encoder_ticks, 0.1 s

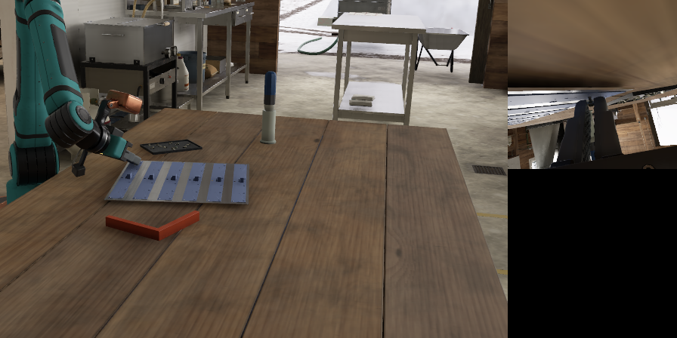R joints 67 13 115 49 88 -136, 436 -445 25, 54 65 -53, -77 64 0, 6. Base. Camera 667 -2103 502, 4 96 -29, 100 -3 3
2808,2198,3355,2606,3052,505,6,0,0,2048

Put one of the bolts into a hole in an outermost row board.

2807,2198,3355,2603,3050,507,0,0,0,2048
